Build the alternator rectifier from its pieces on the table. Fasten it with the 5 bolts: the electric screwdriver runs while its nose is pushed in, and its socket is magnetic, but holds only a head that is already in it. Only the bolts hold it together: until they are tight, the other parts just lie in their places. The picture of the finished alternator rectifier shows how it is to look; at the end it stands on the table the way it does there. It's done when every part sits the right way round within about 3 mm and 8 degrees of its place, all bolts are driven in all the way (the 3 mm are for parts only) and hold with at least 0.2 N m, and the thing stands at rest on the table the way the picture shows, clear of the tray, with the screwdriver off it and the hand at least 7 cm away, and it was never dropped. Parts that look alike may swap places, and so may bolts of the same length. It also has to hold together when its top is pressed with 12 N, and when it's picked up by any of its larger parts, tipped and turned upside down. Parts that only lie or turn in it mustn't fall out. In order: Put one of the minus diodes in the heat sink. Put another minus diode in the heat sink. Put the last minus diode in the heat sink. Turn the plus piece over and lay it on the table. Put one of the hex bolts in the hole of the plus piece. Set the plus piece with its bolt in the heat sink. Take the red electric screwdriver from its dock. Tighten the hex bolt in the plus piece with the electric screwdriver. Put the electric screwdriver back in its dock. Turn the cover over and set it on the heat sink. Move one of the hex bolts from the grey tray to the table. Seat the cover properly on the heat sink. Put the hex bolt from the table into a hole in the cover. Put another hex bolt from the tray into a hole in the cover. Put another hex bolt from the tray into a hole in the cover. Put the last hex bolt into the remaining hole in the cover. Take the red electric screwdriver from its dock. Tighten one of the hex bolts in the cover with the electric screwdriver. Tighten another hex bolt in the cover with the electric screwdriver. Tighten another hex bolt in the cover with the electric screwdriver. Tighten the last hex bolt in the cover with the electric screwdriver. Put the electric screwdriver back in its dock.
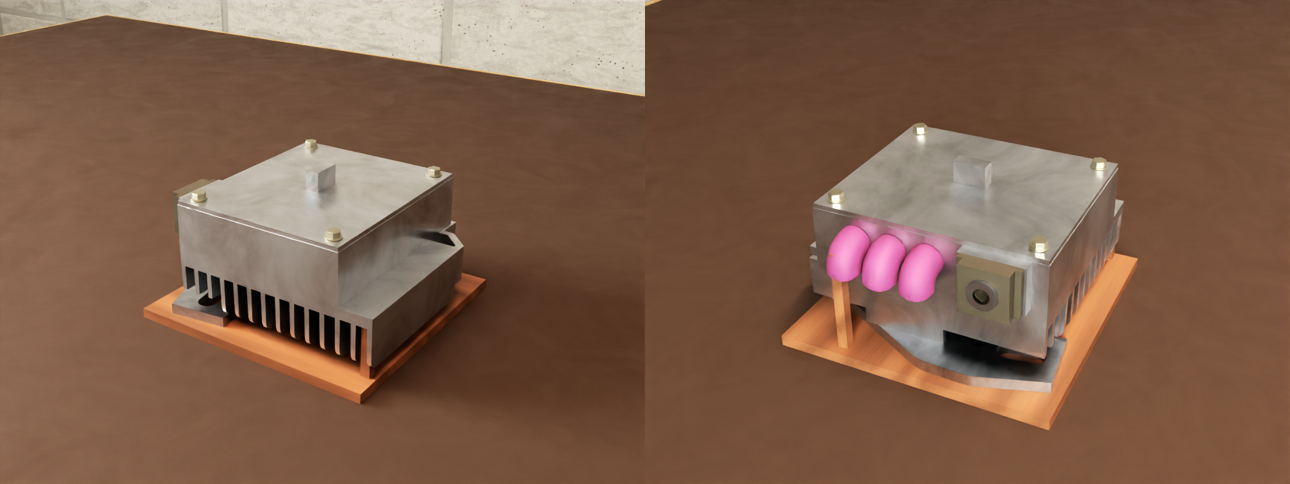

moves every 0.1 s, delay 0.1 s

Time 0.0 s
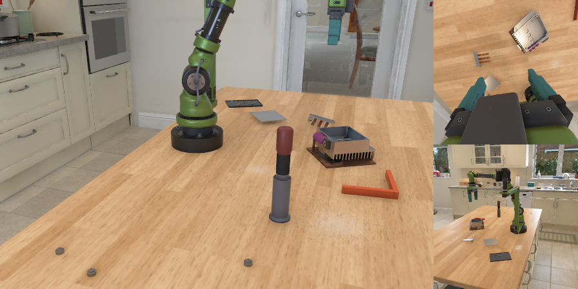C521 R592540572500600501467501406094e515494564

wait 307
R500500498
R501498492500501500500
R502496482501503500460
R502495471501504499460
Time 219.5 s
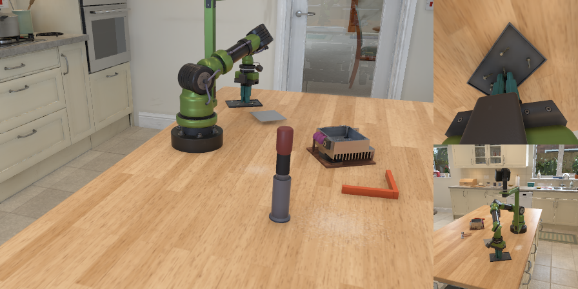C521 R533619685496600494416500554008e539541614

R503487496499502499500
R508481491498505497500
R515477483496510495500
R521476475494514492500
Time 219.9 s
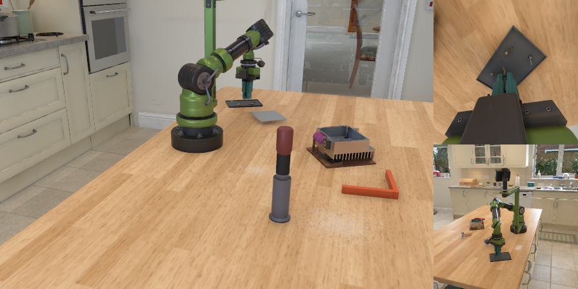C521 R535612682499600492419504558008e538537612

R526478470493518489500
R528480466492520488500
R530483464492521487500e498482487
R530485465492520486500
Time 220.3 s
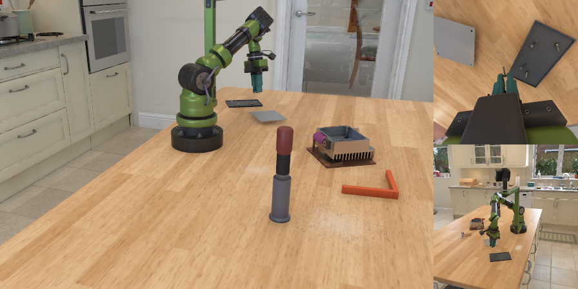C521 R547603668511597480440522577008e537527606

R530487466493520485500
R530489466494520484500
R530490467494519484500
R530492469494518484500
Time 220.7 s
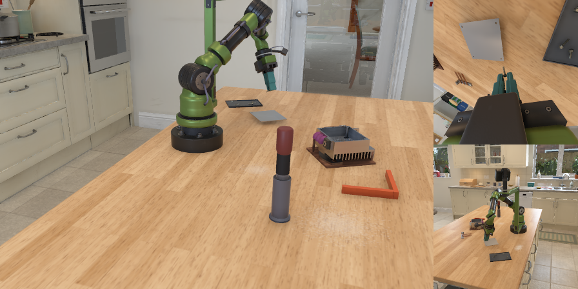C521 R559598653524591466472540587008e535520601

R531493470495518483500e500497496
R532493471496518482500
R532494471496518482500
R531496470497517481500
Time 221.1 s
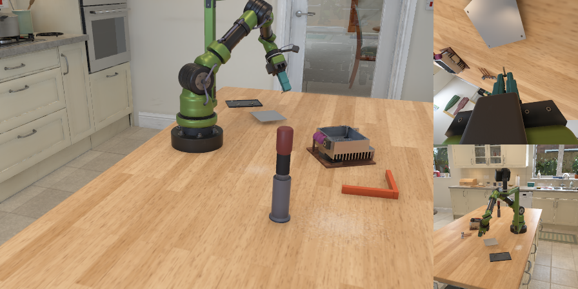C521 R573595640534580451508549587008e535518599

R532499470497516480500
R533501471497515480500
R533503473497515480500
R534505472498515479500e510514503
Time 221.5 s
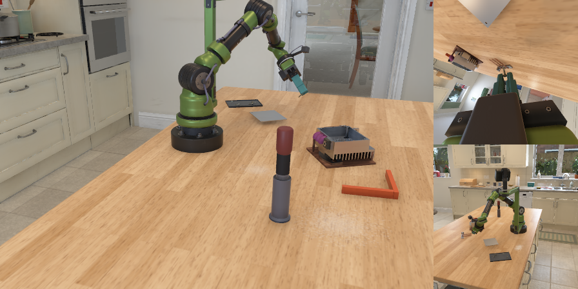C521 R587594627543566438542546578008e536519599

R535508470498514477500
R537509468498513476500
R537511469498513475500
R536514470498512475500
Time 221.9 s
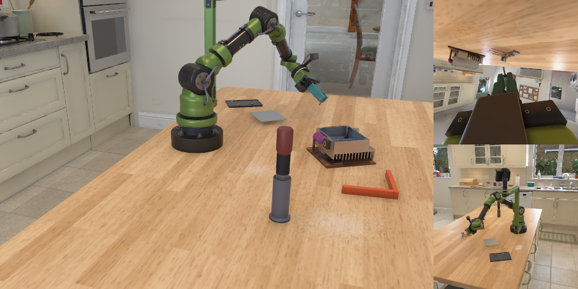C521 R602598613548548427571528565008e540526601

R532517474498510478500e516532504
R527519479499508481500
R520519486499505487500
R512518492500502492500
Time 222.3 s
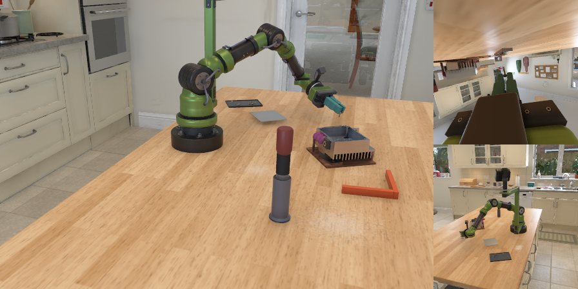C521 R615605603549531418585505552008e546539603

R506513496500501496500
R502507498
R500503500
hold
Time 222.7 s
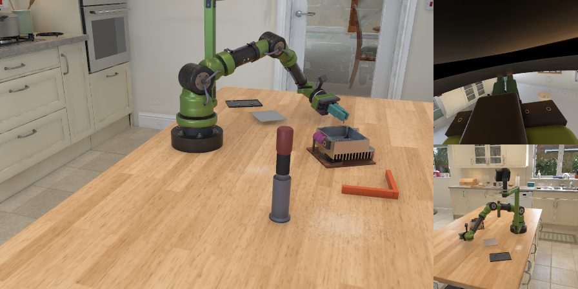C521 R618610601549528417586501551008e548546604

hold
hold
hold
R500500500
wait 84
R500501500
R500502501
R500502501
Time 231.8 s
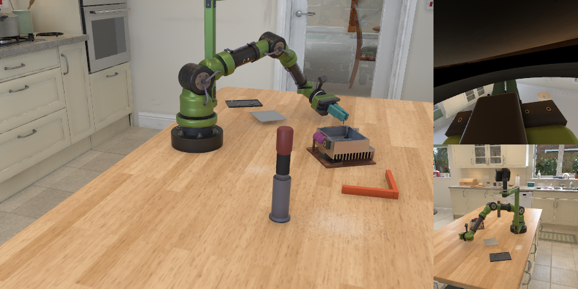C521 R618610601549528417586501551008e548546604

R500503501
R500504501
R500503500
R500502500
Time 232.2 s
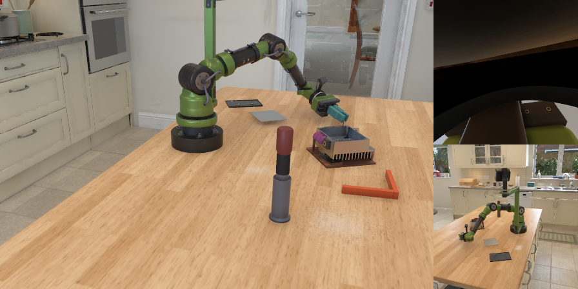C521 R618612602549527417586501551008e548547604

hold
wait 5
R500501500
hold
R500502500
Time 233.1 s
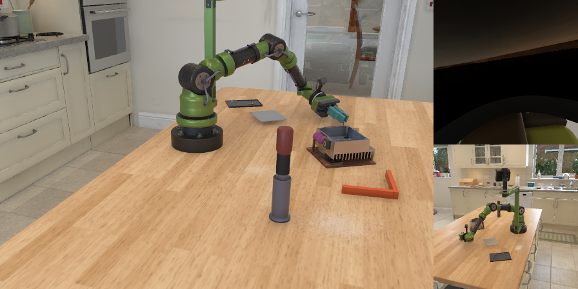C521 R618612602549528417586501551008e548548604

R500503500
hold
hold
hold
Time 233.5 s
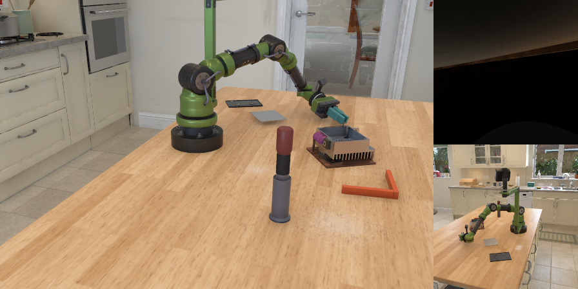C521 R618613602549528417586501551008e549549604

hold
hold
R500500500500500500515
R500500500500500500509
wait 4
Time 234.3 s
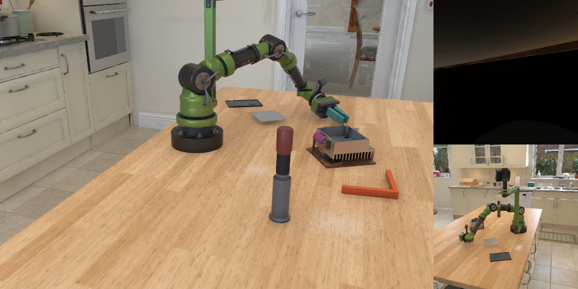C521 R618613602549528417586501551017e549548604

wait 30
R500498500
R499495500
R500492500
R500490500501500500500
R499488499502502500500
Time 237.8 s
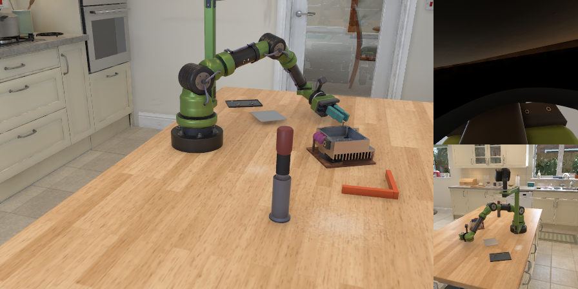C521 R618611602549528417586501551017e548547604

R499488498505504500540
R497492496509508499540
R495496494513513498540
R494498493516516498540
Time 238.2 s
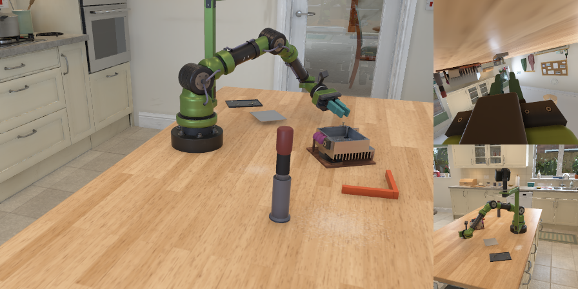C521 R617607601546532417588498548017e548542602

R494499492518518497540e509493480
R494499493519519496532
R494499493519520495500
R494499494519520495500
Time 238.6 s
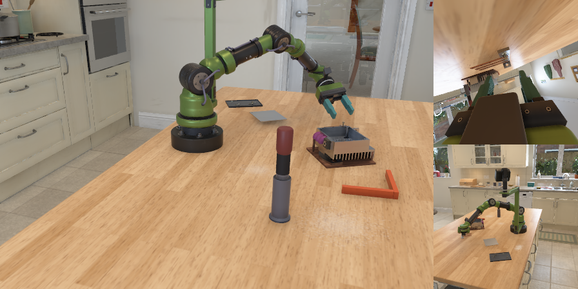C521 R614606598525554419597484519064e551540595

R495499494519520494500
R496499495518521494500
R496499495517521494500
R496499496516520494500
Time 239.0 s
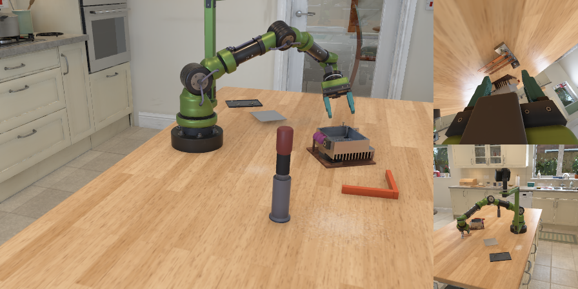C521 R612606595507573433595475482067e553536585

R496499496516520494500
R496499496516521494500e503493469
R496498497516522493500
R497498497515523493500
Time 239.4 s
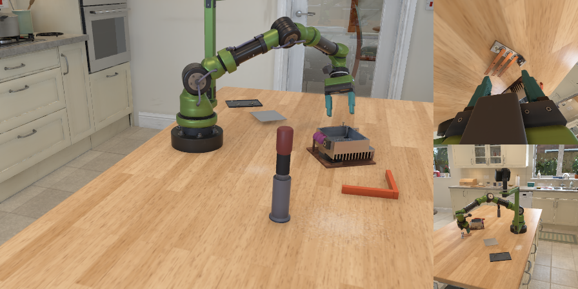C521 R610605594497587452582474448067e555533574

R498498497515523494500
R498498497516523494500
R498498497515523493500e496495464
R498498498514523493500
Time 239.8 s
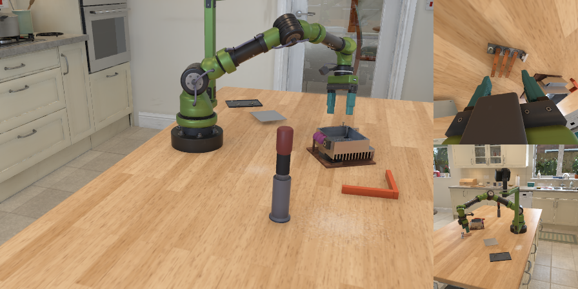C521 R609604592493597475556483419067e554529560

R498499498514521494500
R499502498511518496500
R500507499508513497500
R501512499505508498500
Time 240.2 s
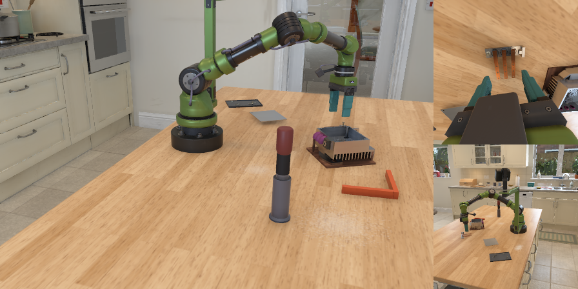C521 R608604591498600495527496404067e551528547

R500515499503504499500
R500512499
R500508500
R500504500
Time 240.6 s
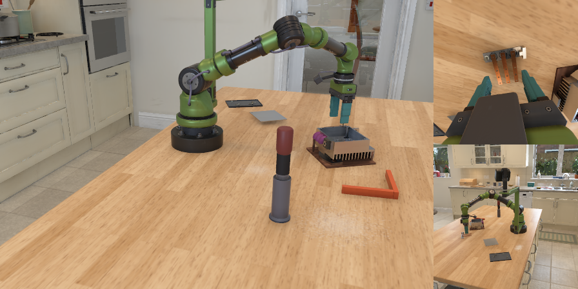C521 R608609591500600500519500402067e551530543

hold
hold
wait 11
R500503499
R500506499
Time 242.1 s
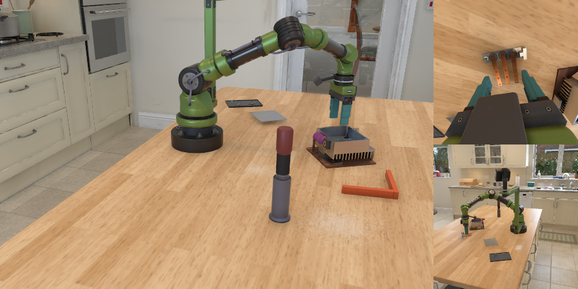C521 R608610591500600500519500402067e552531543

R500510499
R500513500e503509497
R500513500
R500512500
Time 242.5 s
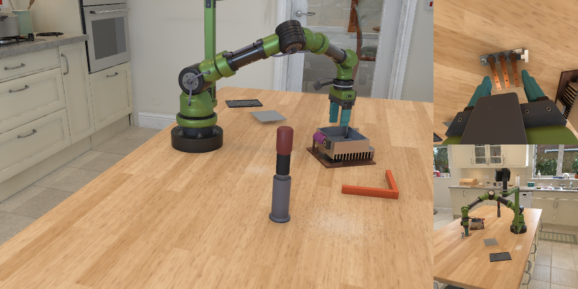C521 R608615591499600500519500402067e553533542

R500509500
R499505500
hold
R500501500
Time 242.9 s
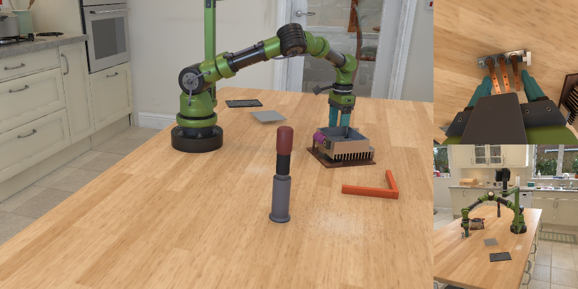C521 R608618591499600500519500402067e554535542

hold
R500500500500500499492
hold
hold
hold
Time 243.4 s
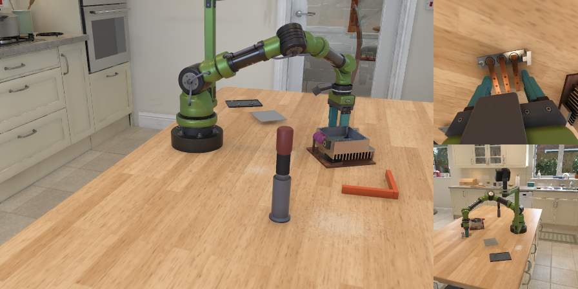C521 R608618591500600500519500402061e553535542

R500500500500500500492
hold
R500500500500500500492
hold
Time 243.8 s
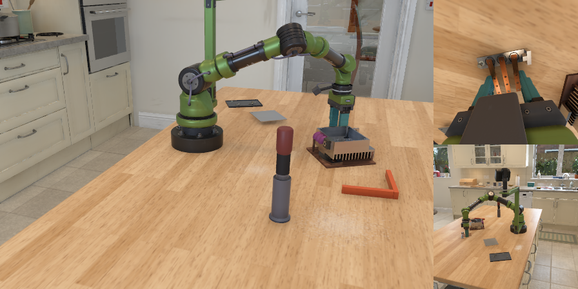C521 R608618591500600500519500402056e553535542

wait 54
R500498500
R501495500
R500489498500502501500
R497482495499504501500
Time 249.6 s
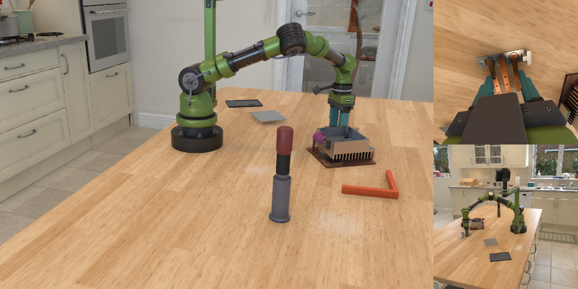C521 R608617591500600500519500402056e553534542

R493476488497508502500
R489473480496513504500
R488472473495518505500e487482492
R488473469494522505500
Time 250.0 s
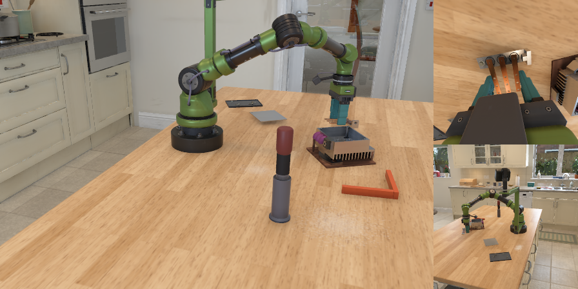C521 R605608586496600497507497400056e549528541

R488476466494525504500
R489479466495526503500
R490482467496526502500
R491485466496527500500e484488487
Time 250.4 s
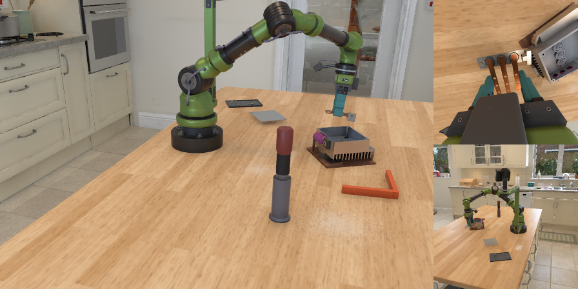C521 R601598574489599492477490403056e543520538

R493487466497527499500
R494489467497527498500
R495492469498527497500
R496494471499526496500
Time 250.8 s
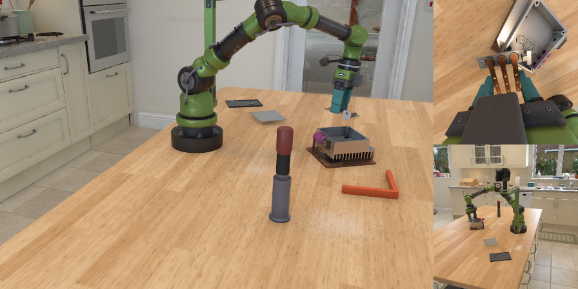C521 R597592557486599493436485424056e536515532

R496496472500526495500e483494486
R497498472500526494500
R497502475500525494500
R497506478501522494500
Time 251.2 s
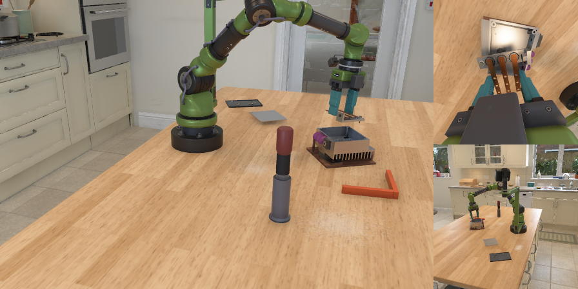C521 R595590545491600497411491455056e528512527

R498510483501517495500
R499513489501511497500
R499513494500506498500e499505492
R500509498
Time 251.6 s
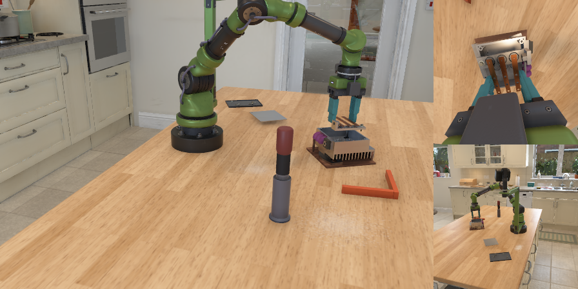C521 R594594537497600500402497480056e523511523

R500505500
R500502500
hold
hold
